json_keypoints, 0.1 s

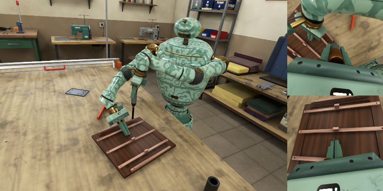R 706 -82 22, 13 69 -71, 98 -19 0, 2. L 579 -126 181, 5 -21 -98, -97 -24 1, 30. Base. Camera 1309 275 598, -81 -38 -45, -46 89 8
{"right": {"points": [690.3, -164.9, 107.0, 695.8, -79.7, 22.1, 717.1, -83.8, 22.1]}, "left": {"points": [573.7, -100.4, 298.6, 554.8, -131.9, 181.6, 603.6, -119.7, 181.3]}, "base": [0.0, 0.0, 0.000]}

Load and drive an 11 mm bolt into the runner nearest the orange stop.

{"right": {"points": [690.7, -164.9, 103.4, 696.9, -79.8, 18.3, 717.0, -83.7, 18.4]}, "left": {"points": [574.1, -100.5, 295.5, 569.7, -128.4, 178.4, 589.5, -123.5, 178.3]}}
